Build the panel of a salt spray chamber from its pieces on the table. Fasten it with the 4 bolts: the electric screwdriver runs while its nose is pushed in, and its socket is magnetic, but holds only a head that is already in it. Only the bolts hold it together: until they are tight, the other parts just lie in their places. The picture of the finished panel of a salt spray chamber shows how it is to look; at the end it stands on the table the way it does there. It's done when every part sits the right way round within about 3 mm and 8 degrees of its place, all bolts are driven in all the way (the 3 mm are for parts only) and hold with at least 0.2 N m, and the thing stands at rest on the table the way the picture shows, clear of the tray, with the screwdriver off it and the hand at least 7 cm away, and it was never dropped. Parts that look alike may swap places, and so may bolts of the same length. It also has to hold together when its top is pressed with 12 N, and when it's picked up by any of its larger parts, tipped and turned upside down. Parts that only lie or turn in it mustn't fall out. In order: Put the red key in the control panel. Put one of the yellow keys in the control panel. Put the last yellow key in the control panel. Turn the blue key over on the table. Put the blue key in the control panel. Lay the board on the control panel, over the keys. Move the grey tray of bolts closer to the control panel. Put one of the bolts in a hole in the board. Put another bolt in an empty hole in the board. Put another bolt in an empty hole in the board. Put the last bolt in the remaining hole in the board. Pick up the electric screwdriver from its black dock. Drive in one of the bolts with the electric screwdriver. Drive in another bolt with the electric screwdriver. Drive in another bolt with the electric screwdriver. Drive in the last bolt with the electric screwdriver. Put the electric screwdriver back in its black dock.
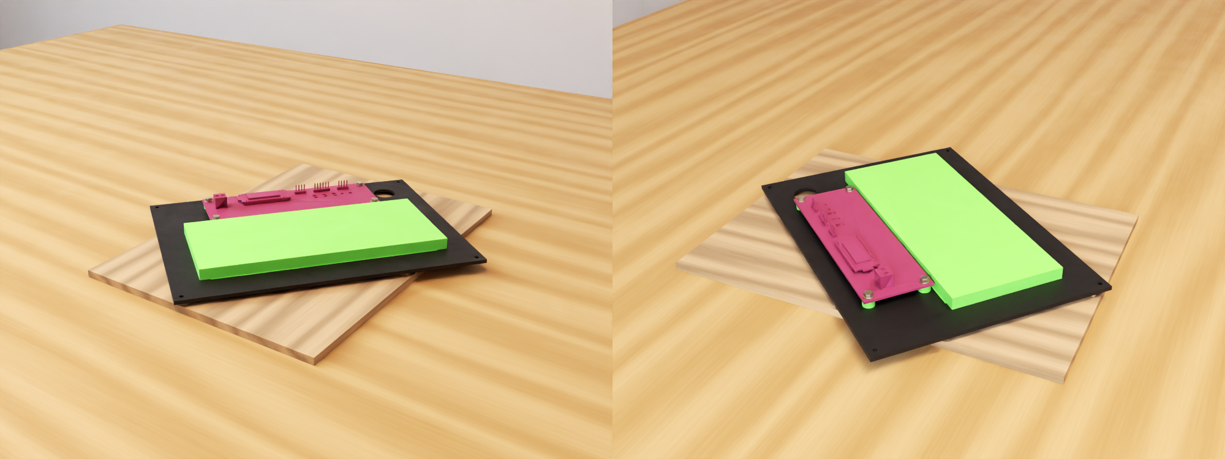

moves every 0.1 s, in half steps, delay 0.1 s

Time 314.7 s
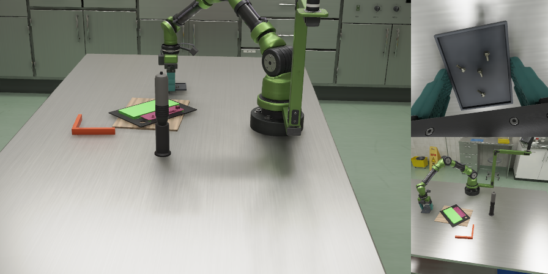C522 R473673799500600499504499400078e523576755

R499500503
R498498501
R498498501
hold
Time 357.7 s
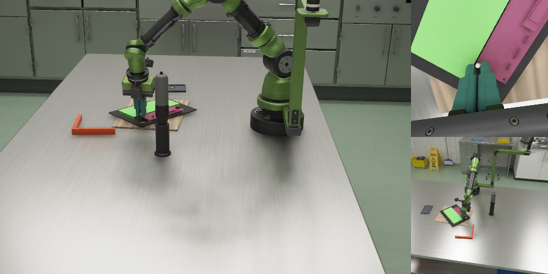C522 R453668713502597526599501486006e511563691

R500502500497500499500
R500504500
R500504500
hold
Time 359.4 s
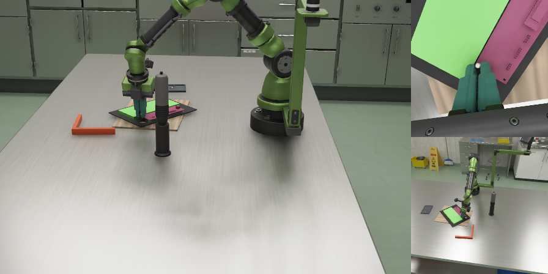C522 R453669713503597524599501486006e510563694

hold
R500500500500500500497
hold
hold
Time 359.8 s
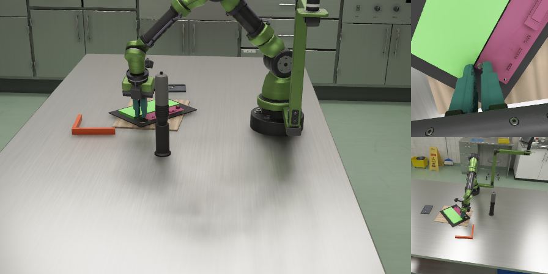C522 R453669713503597524599501486011e510563694

hold
R500500500500500500497
R500500500500500500497
hold
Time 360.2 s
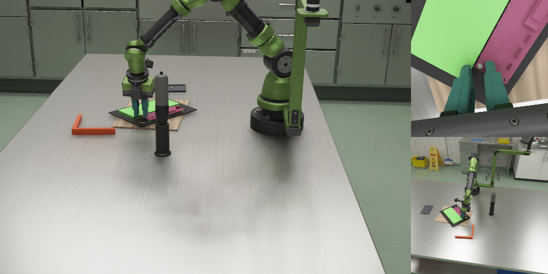C522 R453669713503597524599501486018e510563694

hold
R500500500500500500497
hold
hold
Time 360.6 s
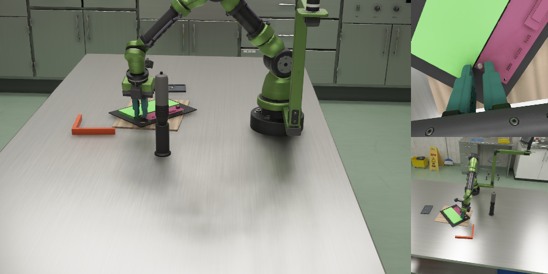C522 R453669713503597524599501486015e510563694

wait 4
R500500500500500500503
hold
hold
R500500500500500500497
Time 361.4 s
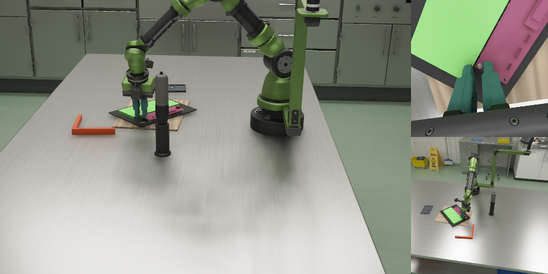C522 R453669713503597524599501486015e510563694

hold
hold
R500500500500500500509
hold
hold
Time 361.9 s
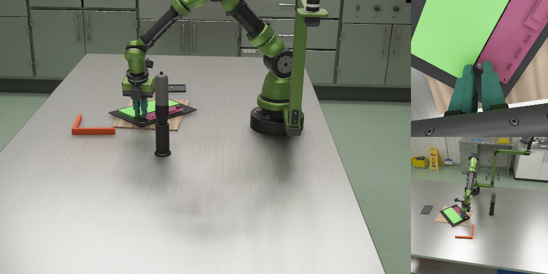C522 R453669713503597524599501486012e510563694

hold
R500500500500500500497
hold
hold
R500500500500500500496
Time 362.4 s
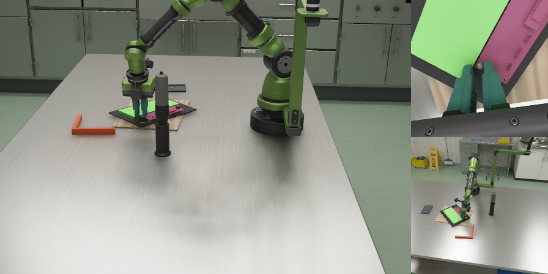C522 R453669713503597524599501486011e510563694

hold
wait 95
R502498499500502500500
R509482504498514501500
R522466511496530502508
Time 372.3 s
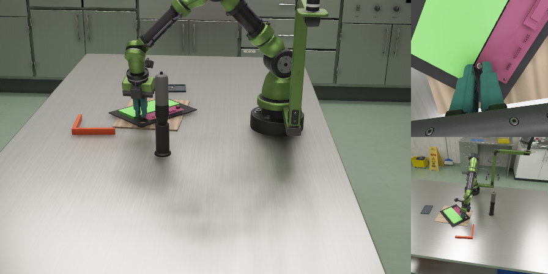C522 R453669713503597524599501484010e511563694

R547460525492546502500
R569464537490556503500
R580472546491562505500
R581478548491564505500
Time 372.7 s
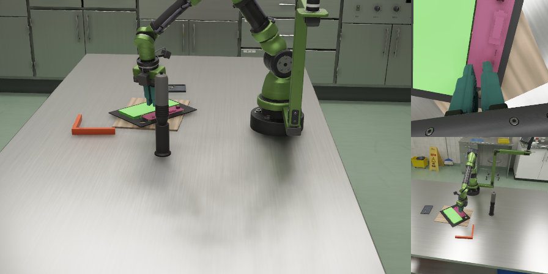C522 R462661718507598518590501456011e518557697

R574482547491564505500
R563486544492564506500
R552490543495564507500
R544492545495564507500
